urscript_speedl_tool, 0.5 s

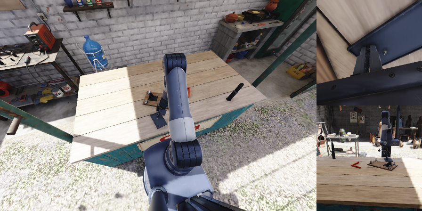R 3 827 471, -26 97 -4, 15 0 -99, 6. Base. Camera 1604, 0 82 57, 100 0 0

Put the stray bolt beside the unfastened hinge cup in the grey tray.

speedl(in_tool([-0.002, -0.001, -0.004, 0.00, 0.00, 0.00]), a=5)
rq_move(224)
set_base([0.000, 0.000, 0.000])
